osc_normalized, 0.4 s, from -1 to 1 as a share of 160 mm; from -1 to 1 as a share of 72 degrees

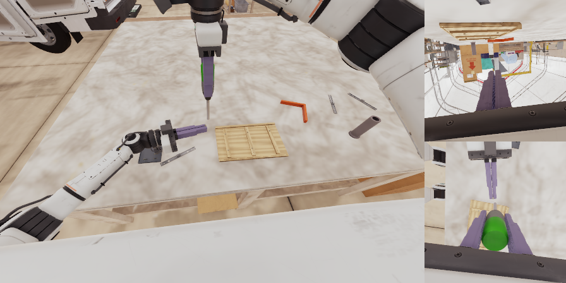R 521 -32 294, 1 2 -100, 100 3 1, 38. L 510 -11 117, 23 -97 -9, 97 24 -8, 2. Base. Camera 142 -7 557, 56 -6 -82, -11 -99 0

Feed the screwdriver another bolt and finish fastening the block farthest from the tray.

[0.002, 0.002, 0.000, 0.001, 0.007, 0.000, 0.56, 0.042, -0.017, 0.015, -0.002, -0.052, 0.013, 1.00, 0.000, 0.000, 0.000]
